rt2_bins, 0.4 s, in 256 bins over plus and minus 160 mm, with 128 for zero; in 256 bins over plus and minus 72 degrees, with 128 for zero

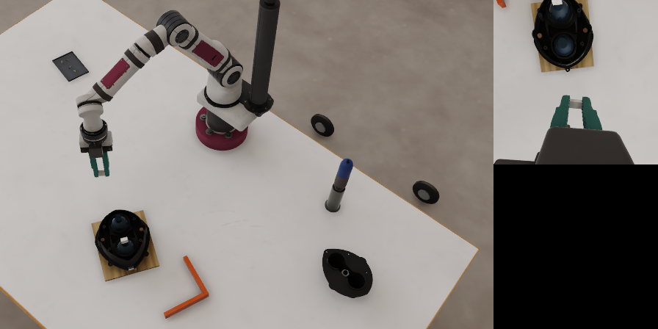R 437 -70 179, 11 11 -99, 72 -69 1, 17. Camera 989 764 1655, -47 -31 -83, -63 78 6

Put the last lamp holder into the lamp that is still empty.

0 155 188 103 129 128 143 255
